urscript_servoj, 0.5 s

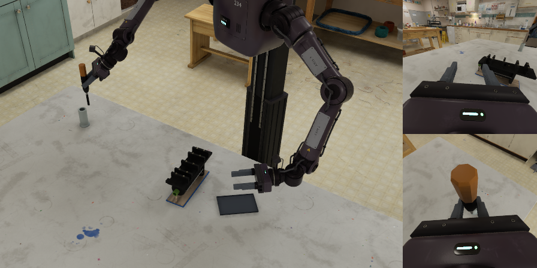R joints 38 73 -69 96 -12 -41 105, 571 -459 230, 68 -32 -65, -42 -91 0, 28. L joints -3 61 -63 68 55 44 -109, 416 369 168, 81 -58 -8, -58 -81 -6, 60. Torso joints 889. Base. Camera 1302 1258 1332, -50 -62 -61, -78 62 1
servoj([0.6566, 1.2785, -1.1996, 1.6773, -0.2120, -0.7234, 1.8393]) # right
rq_move(191) # right
servoj([-0.0515, 1.0719, -1.1052, 1.1892, 0.9624, 0.7649, -1.9033]) # left
rq_move(116) # left
set_torso([0.889])
set_base([0.000, 0.000, 0.0000])

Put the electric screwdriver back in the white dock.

servoj([0.6871, 1.1832, -1.2476, 1.4775, -0.1528, -0.6223, 1.7833]) # right
rq_move(254) # right
servoj([-0.0530, 1.0706, -1.1044, 1.1873, 0.9643, 0.7665, -1.9026]) # left
set_base([0.000, 0.000, 0.0003])
